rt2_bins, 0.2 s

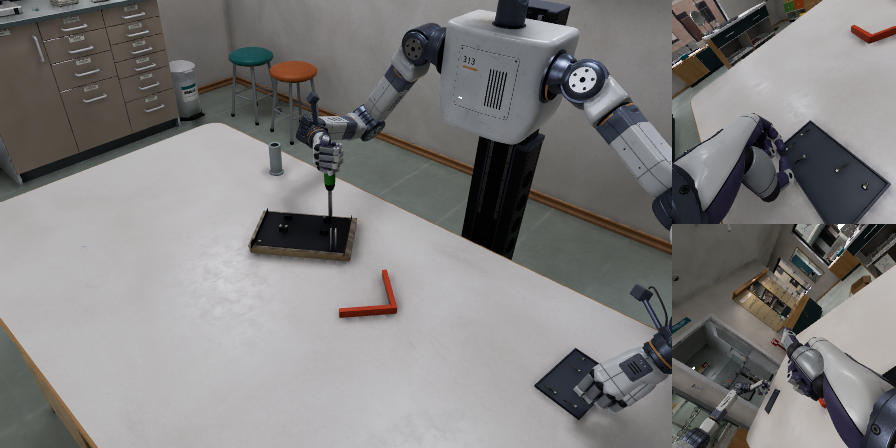R 457 -154 257, -17 98 4, 99 17 3, 0, tips 54 100 78, 23 34 62, 5 30 65, -11 33 71, -28 42 75. L 541 523 38, -10 -22 -97, -91 42 0, 1, tips 17 -35 106, 19 -59 108, 7 -43 74, -10 -40 66, -21 -39 60. Base. Camera 1298 573 856, -59 -55 -59, -68 74 0

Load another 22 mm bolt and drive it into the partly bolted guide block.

0 129 129 128 128 128 128 255 128 128 128 128 128 128 128 128 128 128 128 128 128 128 128 128 128 128 128 128 128 253 128 128 128 128 128 128 128 128 128 128 128 128 128 128 128 128 128 128
